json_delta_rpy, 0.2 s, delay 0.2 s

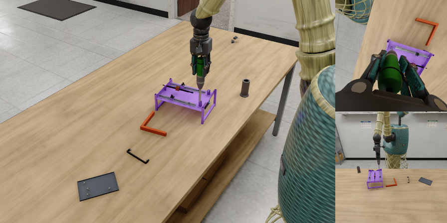R 469 -533 273, -3 -2 -100, 94 -33 -2, 35. Base. Camera 414 646 946, 14 -78 -61, -99 -15 -3

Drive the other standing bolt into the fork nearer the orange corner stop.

{"arm": {"grip": 0.23}}
